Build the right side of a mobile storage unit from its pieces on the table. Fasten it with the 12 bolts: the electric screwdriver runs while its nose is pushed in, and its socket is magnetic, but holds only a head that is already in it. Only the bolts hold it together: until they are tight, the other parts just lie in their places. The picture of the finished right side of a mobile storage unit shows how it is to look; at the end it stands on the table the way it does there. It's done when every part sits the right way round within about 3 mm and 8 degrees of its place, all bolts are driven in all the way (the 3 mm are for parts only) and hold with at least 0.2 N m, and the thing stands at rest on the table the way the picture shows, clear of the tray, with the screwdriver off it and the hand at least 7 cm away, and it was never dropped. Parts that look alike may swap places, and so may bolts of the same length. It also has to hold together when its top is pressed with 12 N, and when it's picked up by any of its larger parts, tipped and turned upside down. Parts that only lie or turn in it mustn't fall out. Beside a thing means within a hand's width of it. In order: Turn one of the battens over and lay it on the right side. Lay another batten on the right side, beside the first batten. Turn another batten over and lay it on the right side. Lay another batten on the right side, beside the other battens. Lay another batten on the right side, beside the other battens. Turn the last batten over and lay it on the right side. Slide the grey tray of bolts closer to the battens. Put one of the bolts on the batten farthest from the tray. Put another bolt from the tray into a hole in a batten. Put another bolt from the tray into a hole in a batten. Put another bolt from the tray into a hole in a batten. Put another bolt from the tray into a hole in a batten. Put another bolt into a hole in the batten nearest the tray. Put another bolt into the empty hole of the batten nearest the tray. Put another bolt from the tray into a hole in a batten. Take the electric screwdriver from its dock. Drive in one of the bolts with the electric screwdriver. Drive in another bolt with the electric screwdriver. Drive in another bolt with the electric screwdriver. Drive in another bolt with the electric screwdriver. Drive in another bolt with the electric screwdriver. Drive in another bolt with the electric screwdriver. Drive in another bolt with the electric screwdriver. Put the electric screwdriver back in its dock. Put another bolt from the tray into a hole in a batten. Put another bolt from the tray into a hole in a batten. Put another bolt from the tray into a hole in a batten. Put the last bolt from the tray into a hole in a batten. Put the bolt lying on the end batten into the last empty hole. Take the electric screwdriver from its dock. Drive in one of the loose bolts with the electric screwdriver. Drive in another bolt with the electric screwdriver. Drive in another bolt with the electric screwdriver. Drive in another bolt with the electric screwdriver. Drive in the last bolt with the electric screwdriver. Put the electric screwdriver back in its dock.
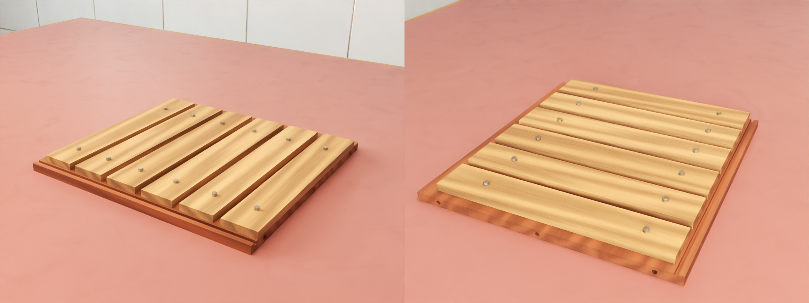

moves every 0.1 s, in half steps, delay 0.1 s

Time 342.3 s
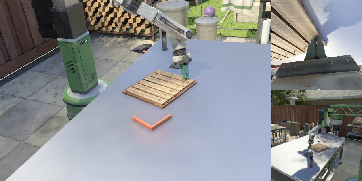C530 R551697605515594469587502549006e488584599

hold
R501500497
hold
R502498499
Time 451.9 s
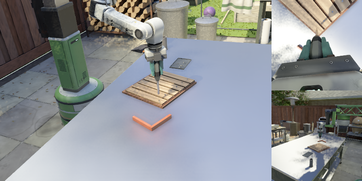C530 R509661555500600500598500520031e445588606

R512498514
R523498527
R534500536
R536508540
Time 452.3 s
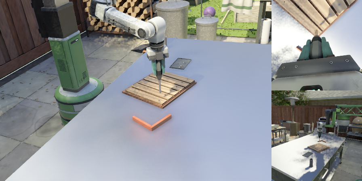C530 R512661559500600499598500520031e446587606

R528520533
R516528519
R509524509
R504516503
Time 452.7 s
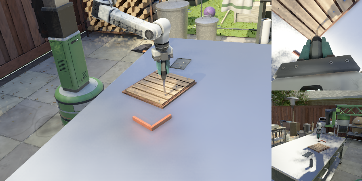C530 R518666565500600499598500520031e448589606

hold
hold
hold
hold
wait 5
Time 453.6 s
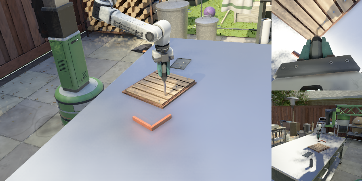C530 R518668565500600500598500520031e449590606

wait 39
R498498501
R498500501
R498502501
R500504500
hold
hold
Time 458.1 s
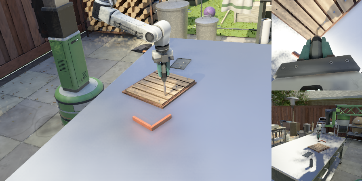C530 R518668565500600499598500520031e448590606

R500502500
R500504500
R500508500
R498510501
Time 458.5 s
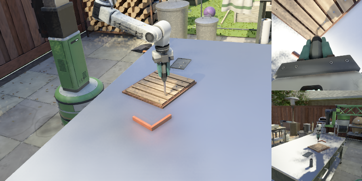C530 R518669565500600500598500520031e449591606

R498512501
R498514501
hold
hold
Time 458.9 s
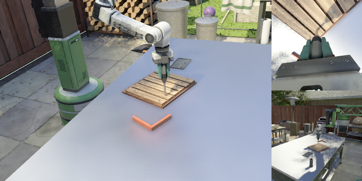C530 R518670565500600499598500520031e449591606

hold
R498508501
hold
hold
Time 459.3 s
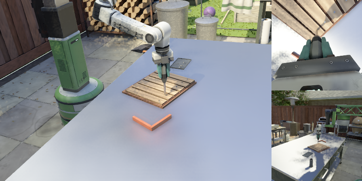C530 R518670565500600499598500520031e449591606

hold
R500508500
hold
R501510502
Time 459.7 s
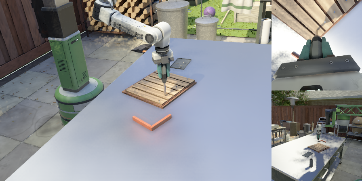C530 R518670565500600500598500520031e449591606

hold
hold
R498508501
hold
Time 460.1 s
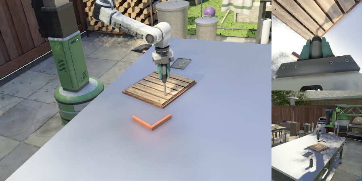C530 R518670565500600499598500520031e449591606

hold
hold
hold
hold
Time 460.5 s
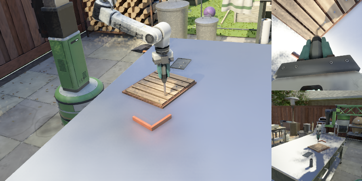C530 R518670565500600499598500520031e449592606

hold
hold
R498510501
hold
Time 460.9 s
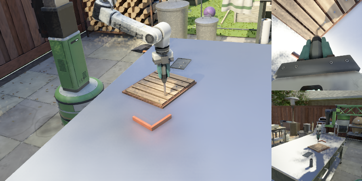C530 R518670565500600499598500520031e449592606

hold
hold
hold
hold
